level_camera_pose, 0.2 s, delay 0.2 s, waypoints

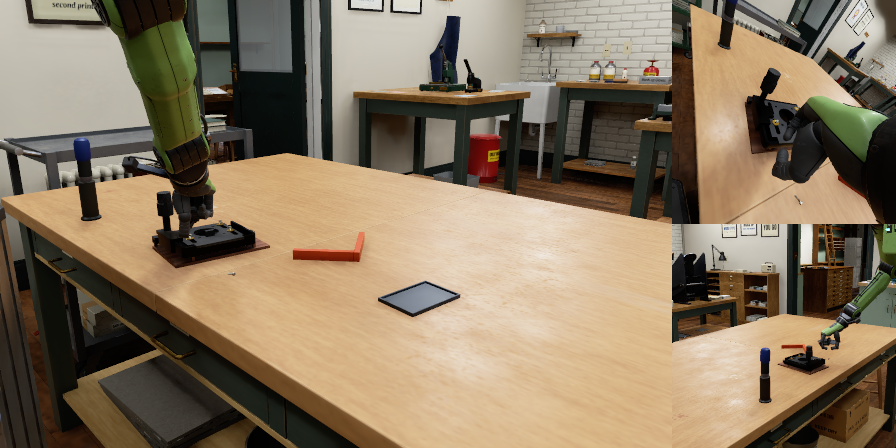R -274 316 998, -9 99 11, 0 -12 99, 8, tips 17 28 106, 18 60 107, 6 43 71, -10 41 64. Base. Camera 389, 0 29 96, 100 1 0
R431579500491599511500488599008t500500500i500500500m500500500r500500500 B500500500

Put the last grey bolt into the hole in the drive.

R446589495489599504520499598008m500500501
